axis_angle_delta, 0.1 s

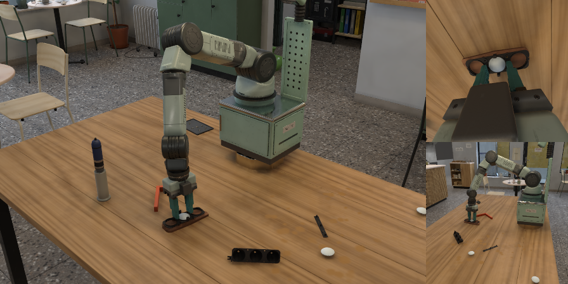R 487 77 35, 1 9 -100, 98 -18 -1, 41. Camera 1294 986 883, -65 -62 -45, -69 73 -1

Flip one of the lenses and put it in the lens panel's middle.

position: -0.1 0.3 1.4; rotation: 0.00 0.00 -1.00 1.0
